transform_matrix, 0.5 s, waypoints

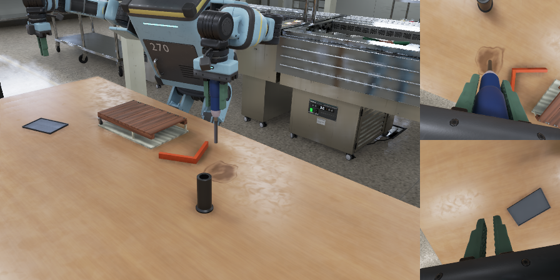R 435 -390 252, 0 1 -100, 31 95 1, 12. L 590 483 244, -1 0 -100, -3 -100 0, 34. Base. Camera 1459 952 619, -78 -44 -44, -49 87 0
right matrix: -0.952 0.306 0.000 0.435 0.306 0.952 0.006 -0.390 0.002 0.006 -1.000 0.252; gripper: 0.012
left matrix: 0.999 -0.035 -0.011 0.590 -0.034 -0.999 0.002 0.483 -0.011 -0.002 -1.000 0.244; gripper: 0.034
base: 0.000 0.000 0.000

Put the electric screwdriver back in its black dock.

right matrix: -0.952 0.307 0.000 0.435 0.307 0.952 0.006 -0.391 0.002 0.006 -1.000 0.253
left matrix: 0.999 -0.035 -0.011 0.589 -0.035 -0.999 0.002 0.482 -0.011 -0.002 -1.000 0.245; gripper: 0.020
base: 0.049 0.076 -0.060
